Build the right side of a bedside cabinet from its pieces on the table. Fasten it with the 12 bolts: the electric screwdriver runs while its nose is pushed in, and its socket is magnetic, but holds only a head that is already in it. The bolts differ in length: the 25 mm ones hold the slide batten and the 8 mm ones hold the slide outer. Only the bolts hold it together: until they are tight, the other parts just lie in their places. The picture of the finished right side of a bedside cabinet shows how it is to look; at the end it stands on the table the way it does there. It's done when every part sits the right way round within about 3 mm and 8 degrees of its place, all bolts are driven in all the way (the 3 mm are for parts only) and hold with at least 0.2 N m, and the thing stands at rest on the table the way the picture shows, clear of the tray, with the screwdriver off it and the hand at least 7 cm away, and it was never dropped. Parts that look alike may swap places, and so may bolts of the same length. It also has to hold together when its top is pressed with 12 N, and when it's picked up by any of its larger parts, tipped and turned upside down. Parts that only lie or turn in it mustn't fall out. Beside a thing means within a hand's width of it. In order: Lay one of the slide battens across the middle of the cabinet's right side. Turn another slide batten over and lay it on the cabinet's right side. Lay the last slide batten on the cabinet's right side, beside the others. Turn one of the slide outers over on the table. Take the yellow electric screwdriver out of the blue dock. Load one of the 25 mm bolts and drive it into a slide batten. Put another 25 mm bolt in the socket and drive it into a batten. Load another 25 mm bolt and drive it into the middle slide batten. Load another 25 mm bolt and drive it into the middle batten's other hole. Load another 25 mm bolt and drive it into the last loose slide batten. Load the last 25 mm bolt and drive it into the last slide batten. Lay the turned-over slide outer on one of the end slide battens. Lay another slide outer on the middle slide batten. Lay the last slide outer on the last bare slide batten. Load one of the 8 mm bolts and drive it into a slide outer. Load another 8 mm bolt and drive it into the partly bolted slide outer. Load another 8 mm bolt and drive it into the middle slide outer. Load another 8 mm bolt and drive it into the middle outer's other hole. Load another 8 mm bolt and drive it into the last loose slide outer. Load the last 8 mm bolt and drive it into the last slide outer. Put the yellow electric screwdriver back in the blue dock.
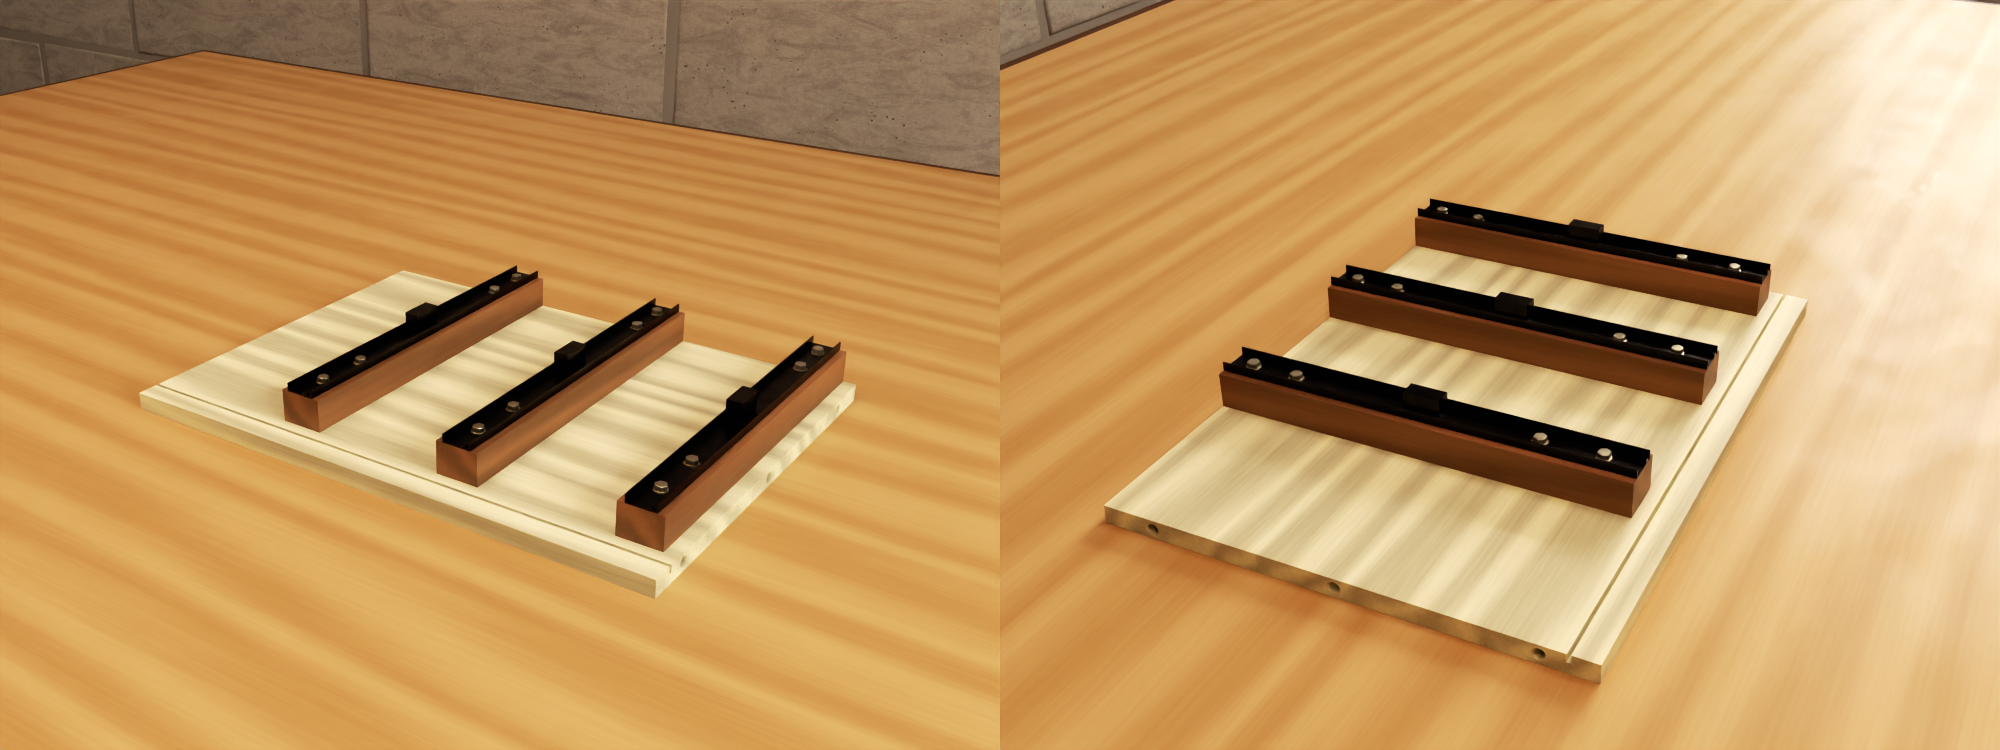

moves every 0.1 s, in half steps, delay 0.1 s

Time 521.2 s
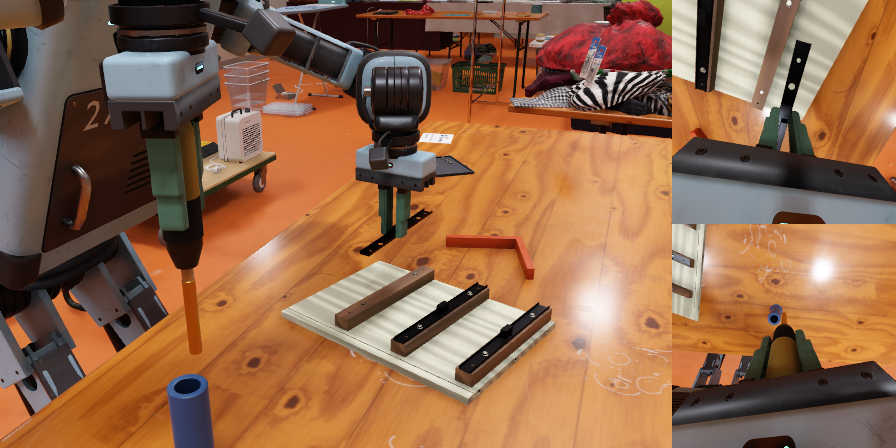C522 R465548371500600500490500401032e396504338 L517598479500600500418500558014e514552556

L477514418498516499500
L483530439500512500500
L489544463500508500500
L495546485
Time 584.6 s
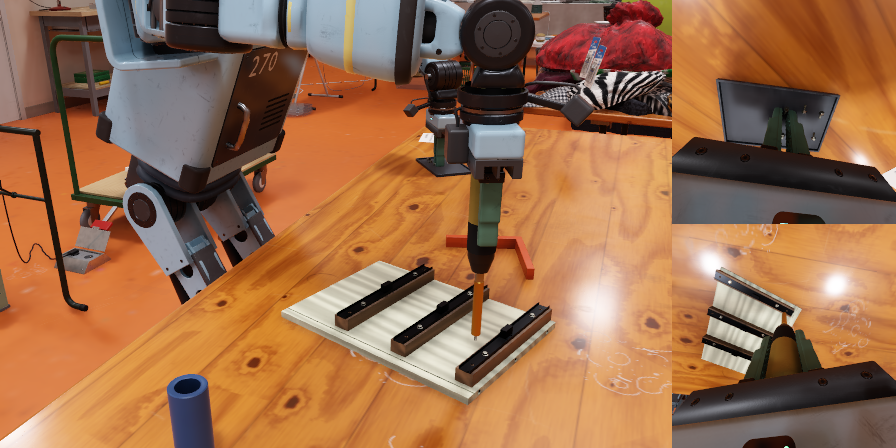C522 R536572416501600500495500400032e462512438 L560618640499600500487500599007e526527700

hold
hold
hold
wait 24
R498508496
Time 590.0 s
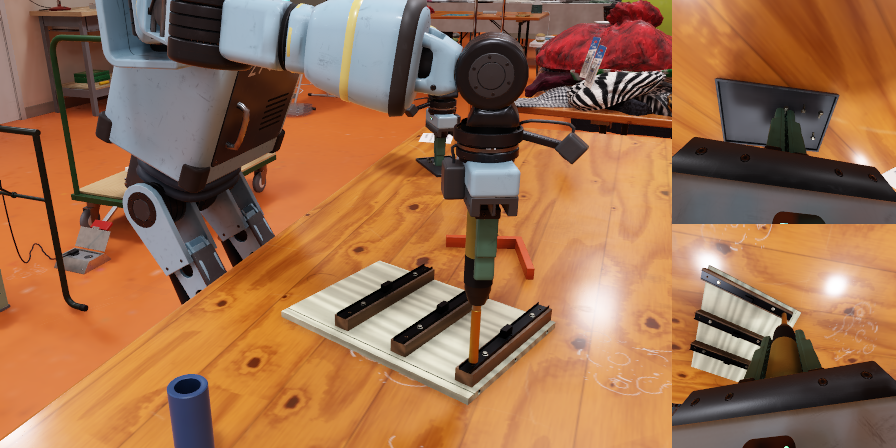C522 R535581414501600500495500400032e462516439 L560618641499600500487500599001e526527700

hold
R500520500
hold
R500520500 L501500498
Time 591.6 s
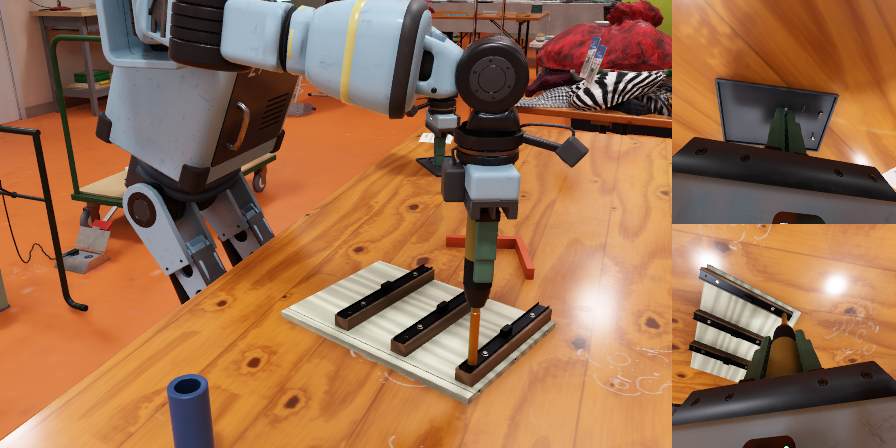C522 R535582414501600500495500400032e463516439 L560618641499600500487500599001e526527700

hold
R500520500
hold
hold
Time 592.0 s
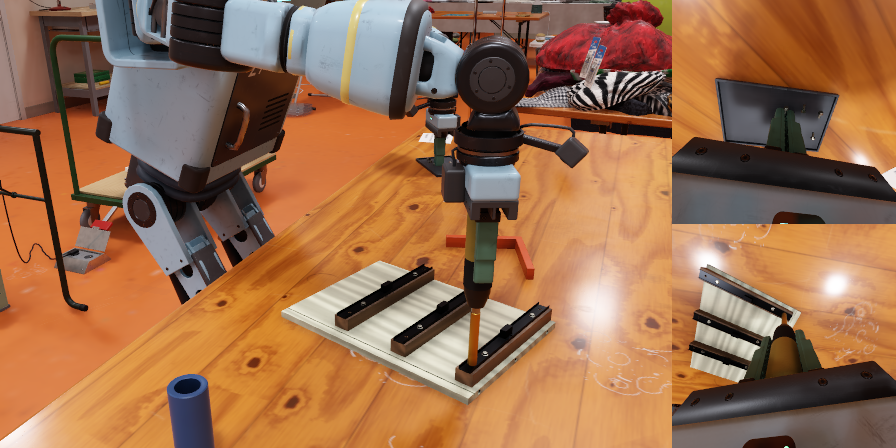C522 R535582414501600500495500400032e463517439 L560618641499600500487500599001e526527700

R498520499
hold
hold
R500522500
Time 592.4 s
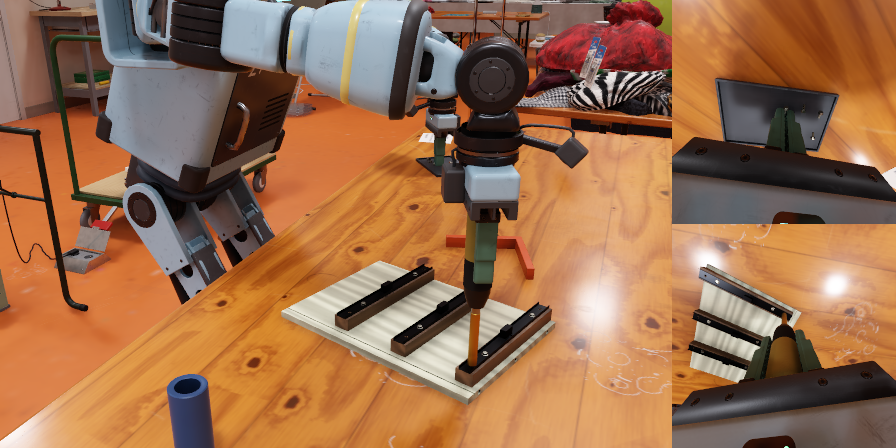C522 R535582414501600500497500400032e463517439 L560618641499600500487500599001e526527700

hold
hold
hold
hold
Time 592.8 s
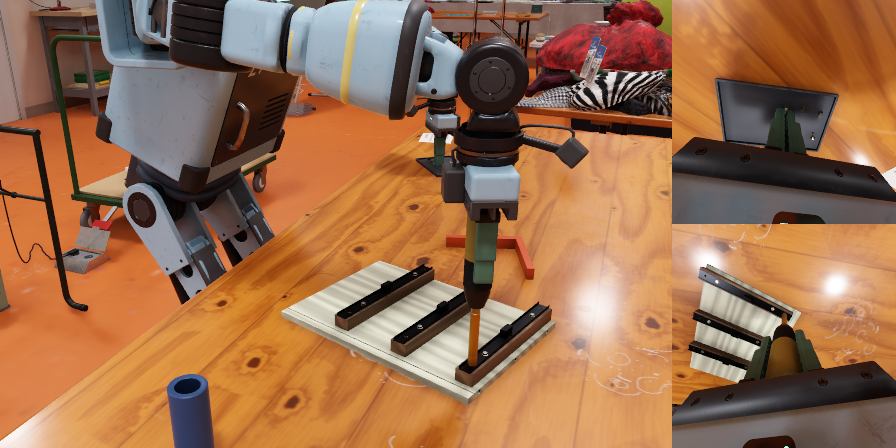C522 R535582414501600500495500400032e463517439 L560618641499600500487500599001e526527700

hold
hold
hold
hold
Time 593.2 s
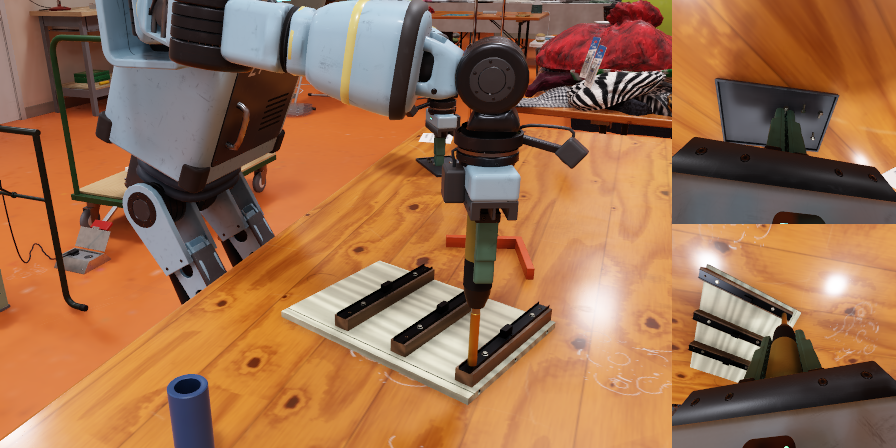C522 R535582414501600500495500400032e463517439 L560618641499600500487500599001e526527700

hold
hold
hold
hold
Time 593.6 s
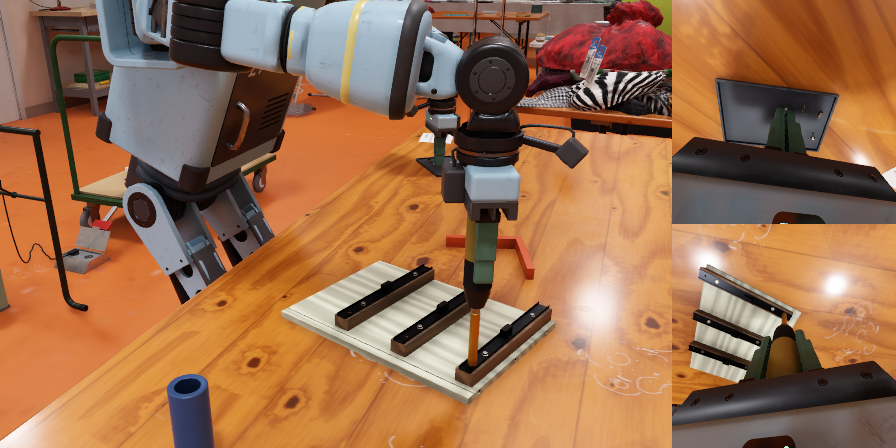C522 R535582414501600500495500400032e463517439 L560618641499600499487500599001e526527700

hold
hold
hold
hold
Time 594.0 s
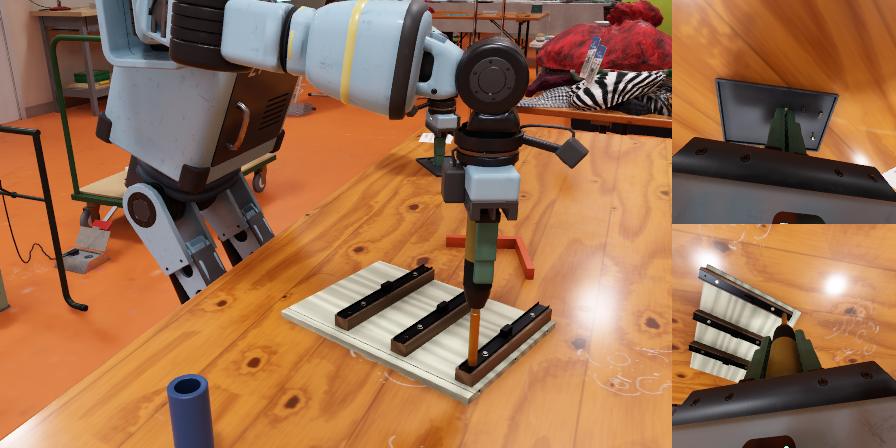C522 R535582414501600500495500400032e463517439 L560618641499600499487500599001e526527700

hold
hold
hold
hold
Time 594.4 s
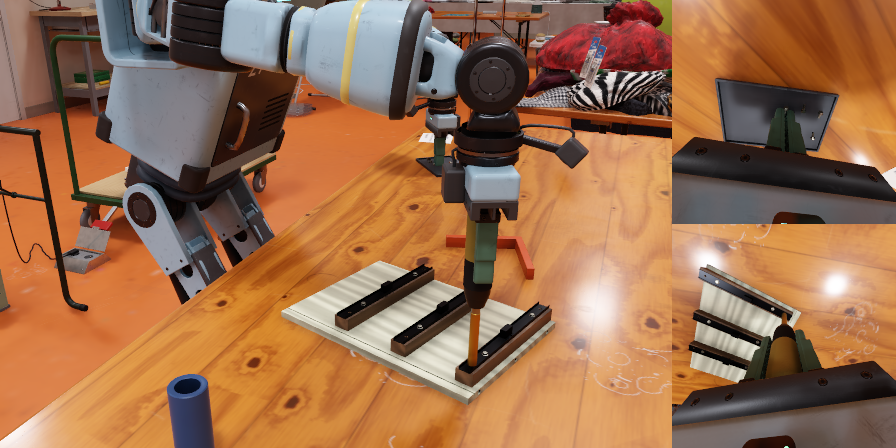C522 R535582414501600500495500400032e463517439 L560618641499600499487500599001e526527700

hold
hold
hold
hold
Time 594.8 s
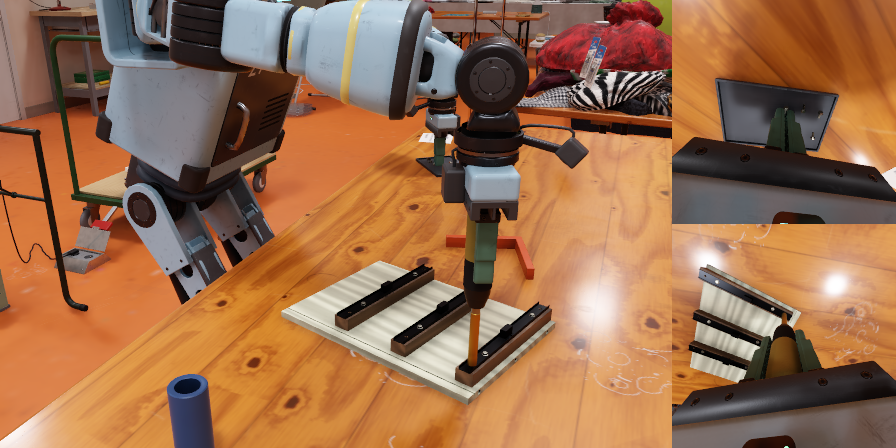C522 R535582414501600500495500400032e463517439 L560618641499600500487500599001e526527700

hold
hold
hold
hold
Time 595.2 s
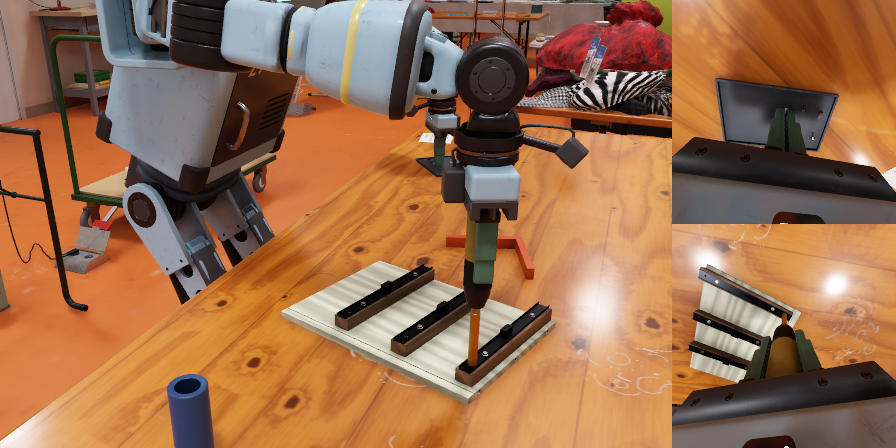C522 R535582414501600500495500400032e463517439 L560618641499600500487500599001e526527700

hold
hold
hold
hold
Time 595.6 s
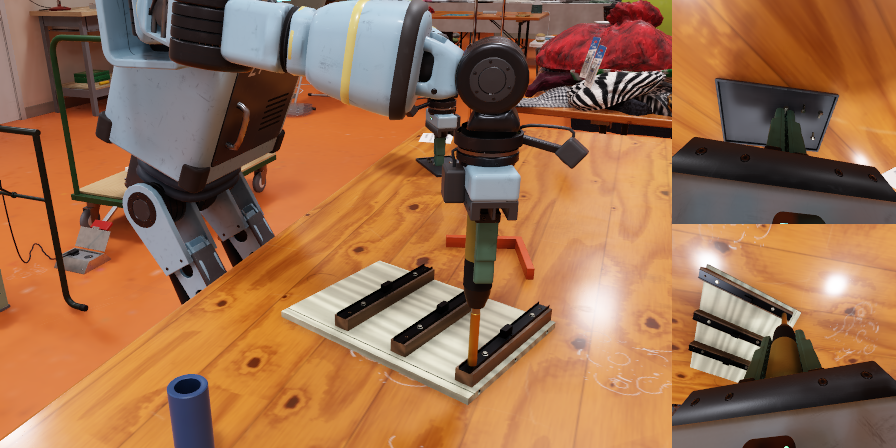C522 R535582414501600500495500400032e463517439 L560618641499600500487500599001e526527700

hold
hold
hold
hold
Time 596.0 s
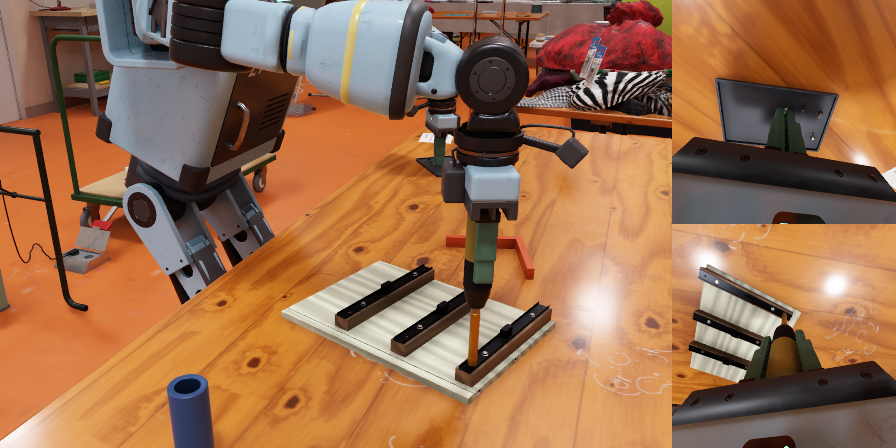C522 R535582414501600500495500400032e463517439 L560618641499600500487500599001e526527700

hold
hold
hold
hold
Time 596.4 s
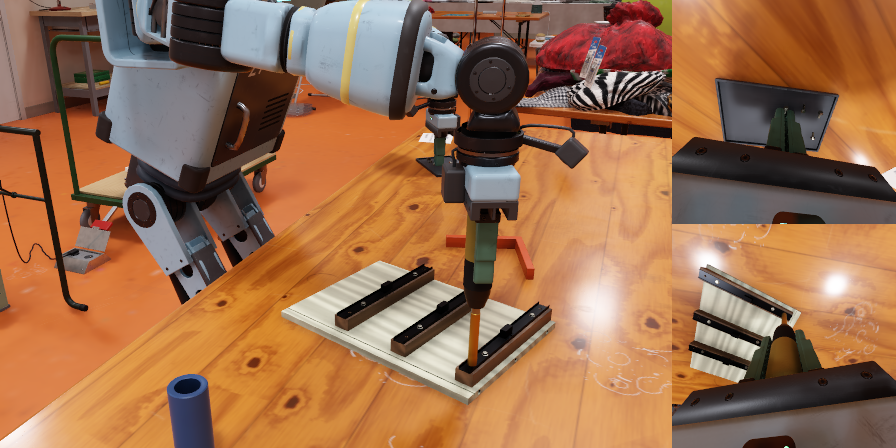C522 R535582414501600500495500400032e463517439 L560618641499600500487500599001e526527700

hold
hold
hold
hold
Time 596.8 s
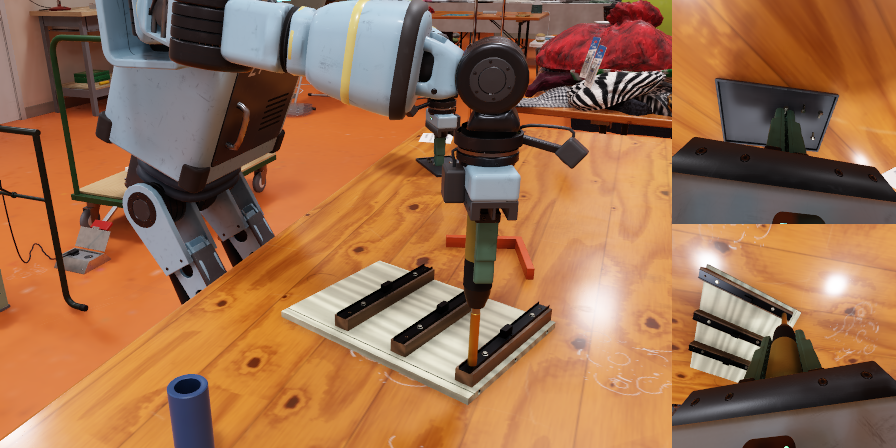C522 R535582414501600500495500400032e463517439 L560618641499600499487500599001e526527700

hold
hold
hold
hold
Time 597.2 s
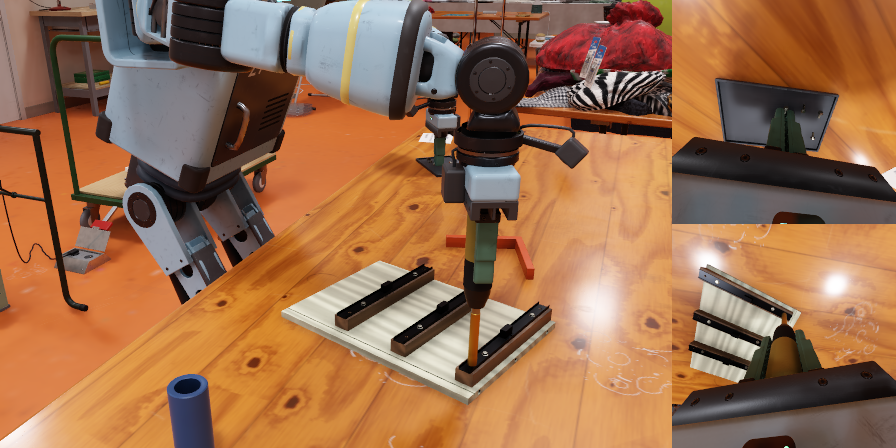C522 R535582414501600500495500400032e463517439 L560618641499600499487500599001e526527700

hold
hold
hold
hold
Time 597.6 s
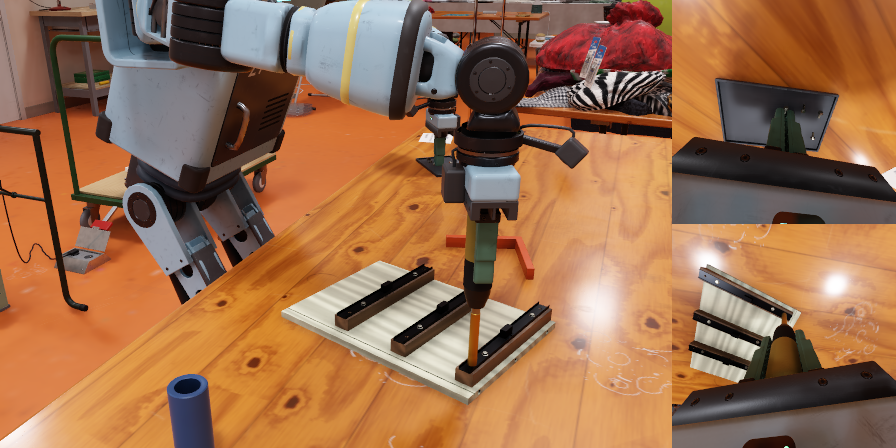C522 R535582414501600500495500400032e463517439 L560618641499600499487500599001e526527700

hold
hold
hold
hold
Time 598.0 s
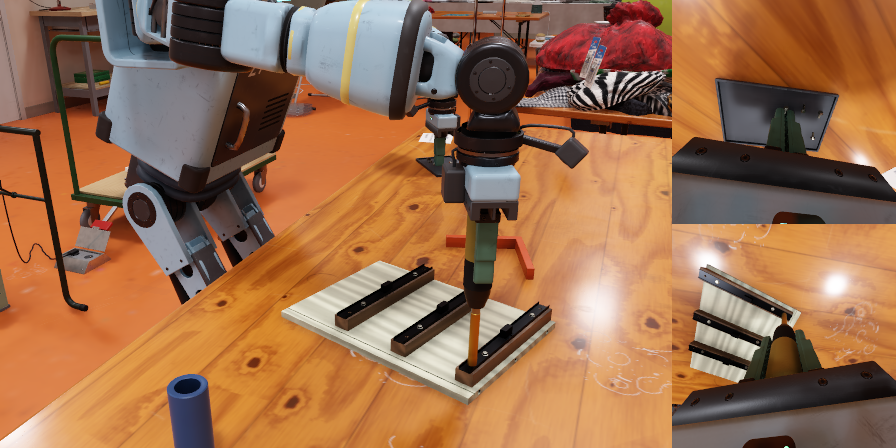C522 R535582414501600500495500400032e463517439 L560618641499600500487500599001e526527700

hold
hold
hold
hold
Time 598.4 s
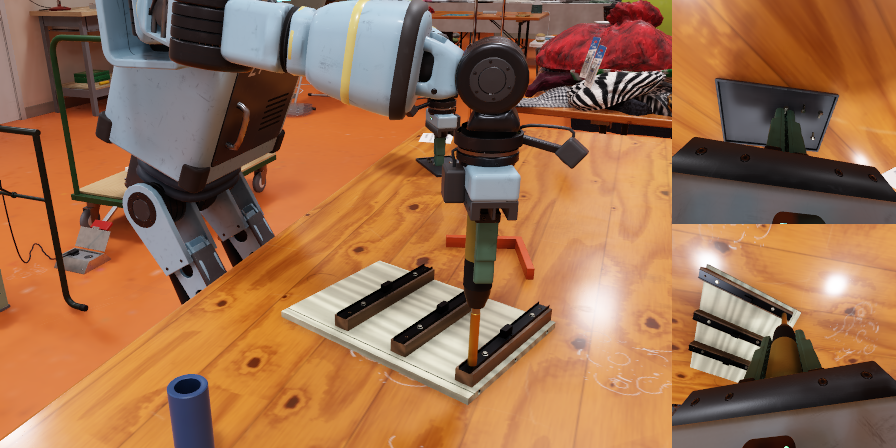C522 R535582414501600500495500400032e463517439 L560618641499600500487500599001e526527700

hold
hold
hold
hold
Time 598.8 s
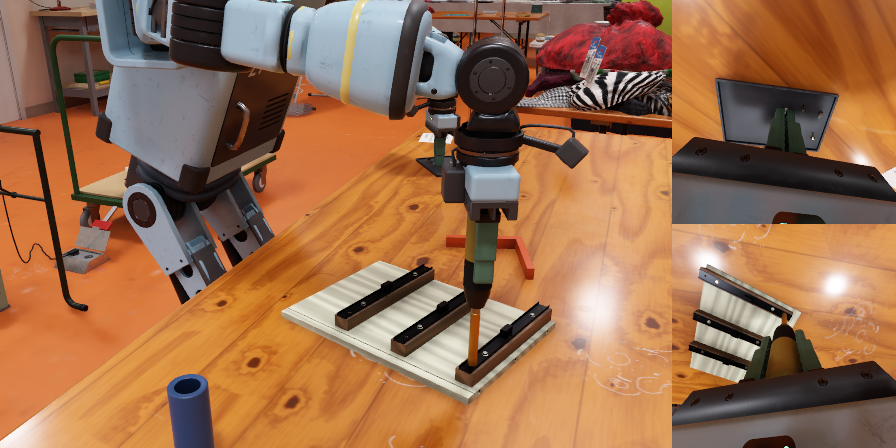C522 R535582414501600500495500400032e463517439 L560618641499600500487500599001e526527700

hold
hold
hold
hold
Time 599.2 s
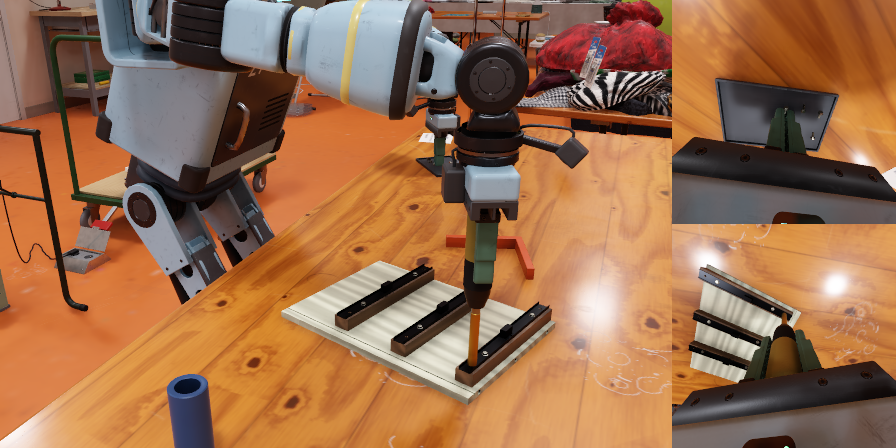C522 R535582414501600500495500400032e463517439 L560618641499600499487500599001e526527700

hold
hold
hold
hold
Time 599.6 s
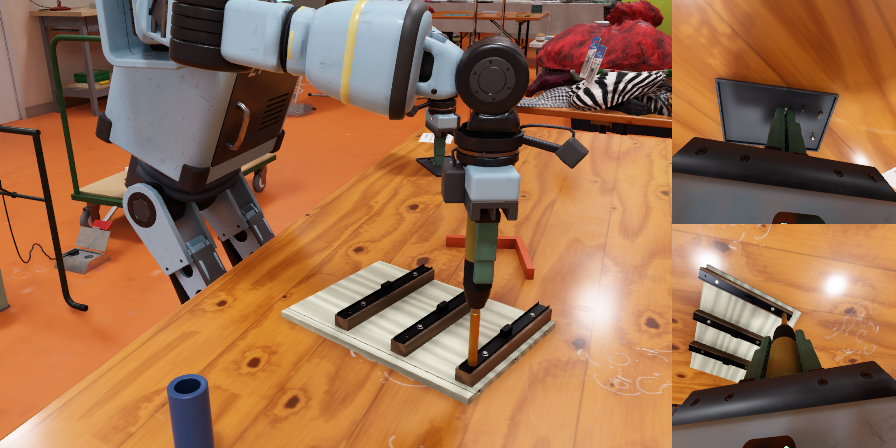C522 R535582414501600500495500400032e463517439 L560618641499600499487500599001e526527700

hold
hold
hold
hold
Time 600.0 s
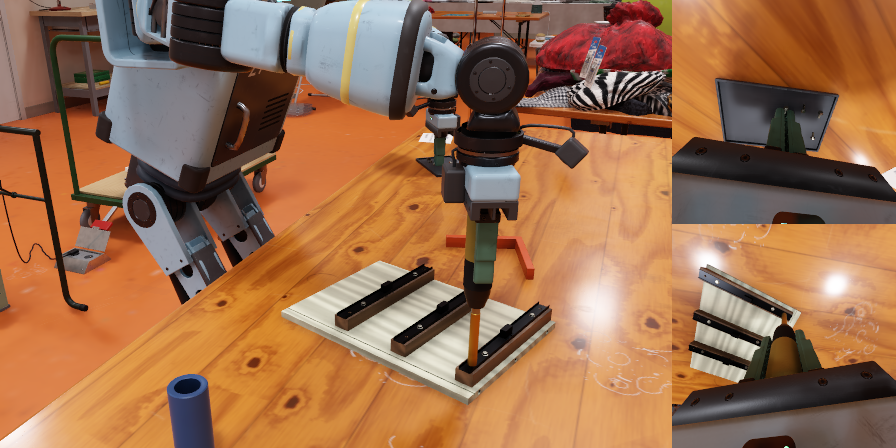C522 R535582414501600500495500400032e463517439 L560618641499600500487500599001e526527700

hold
hold
hold
R499520502 L501496498
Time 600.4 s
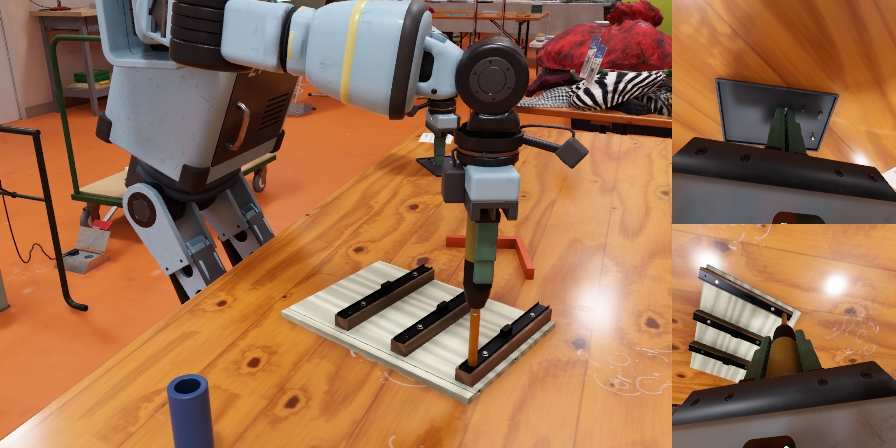C522 R535582414501600500495500400032e463517439 L560618641499600499487500599001e526527700

R499512502 L500482500
R497504501 L502468497500498500500
R498496499 L505462480497492501500
R501496503499500502500 L510464457493482503500
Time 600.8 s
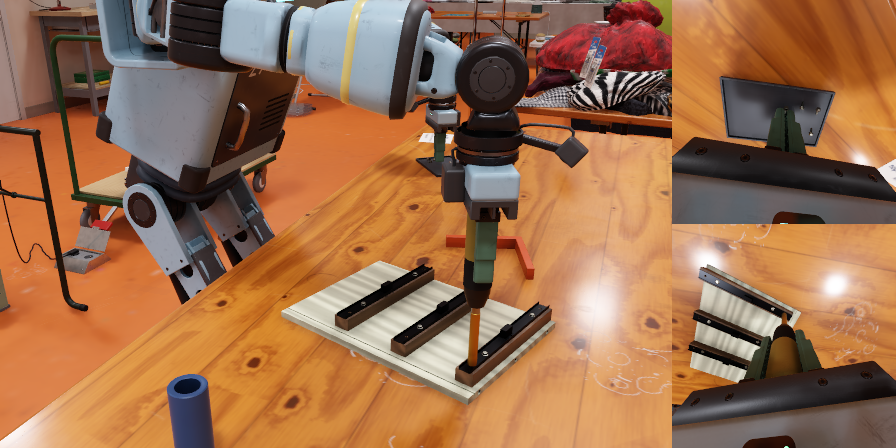C522 R535582414501600500495500400032e462516439 L560614641500600499486500599001e526525701

R508498510493500508500 L516476430490470505500
R513500517487500513500 L522486410487462506500
R521502524481500519500 L523490400484458507500
R523504528477500523500 L525490393484454507500
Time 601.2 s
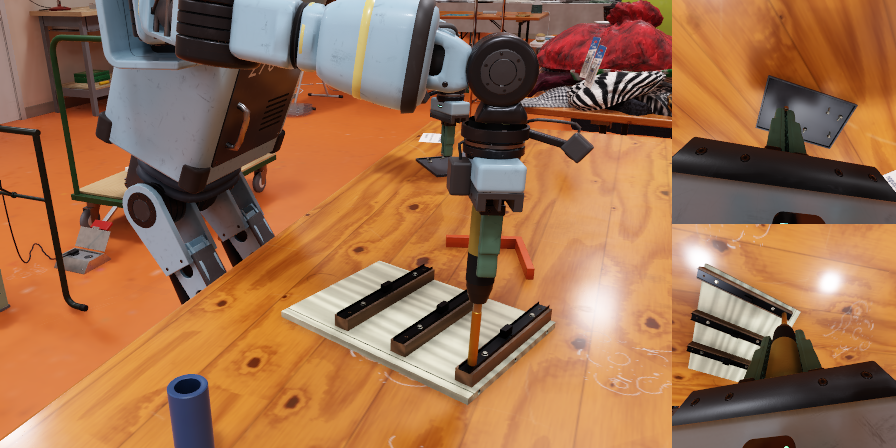C522 R537581417494600492496492400032e468515441 L564608624497600491463508592001e533534694

R525506529476500525500 L525488393484454507500
R523506528477500523500 L525486393484456507500
R518500520480500518500 L524486395485456510500
R512486514488500512500 L522484394484456511500e537536436
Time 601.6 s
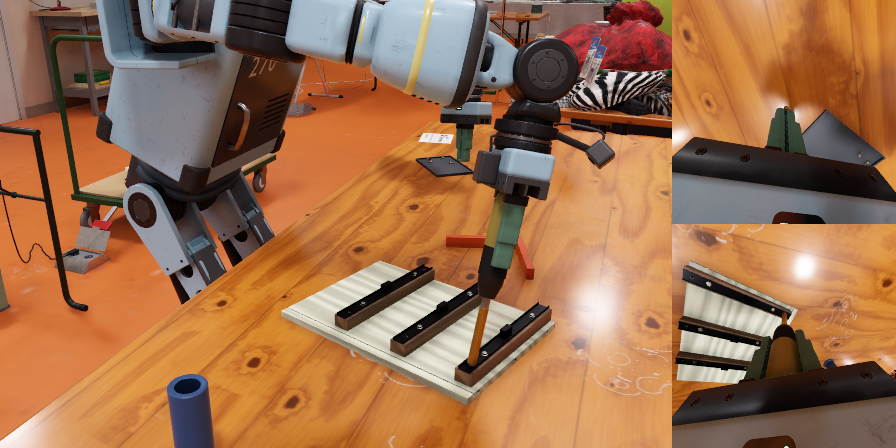C522 R542583422478595476498475403032e479515448 L568606603496598480436513576001e540542685

R505466508494500506500 L521484391483456513500
R503456511502498501500 L520486393485456514500
R512458535513494498500 L523488392485456517500
R522466565524490496500 L525486396483458516500
